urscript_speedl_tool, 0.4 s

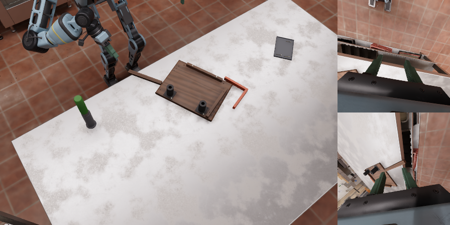R -252 1060 897, 50 80 -32, -49 57 66, 45. L 108 1030 1250, 0 100 0, 81 0 58, 60. Base. Camera 1961, 1 88 48, 100 -1 0

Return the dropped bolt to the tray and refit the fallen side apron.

speedl(in_tool([-0.016, 0.051, 0.072, 0.01, -0.22, 1.36]), a=5) # right
rq_move(151) # right
speedl(in_tool([0.000, 0.000, 0.000, 0.00, 0.00, 0.00]), a=5) # left
rq_move(117) # left
set_base([0.000, 0.000, 0.000])
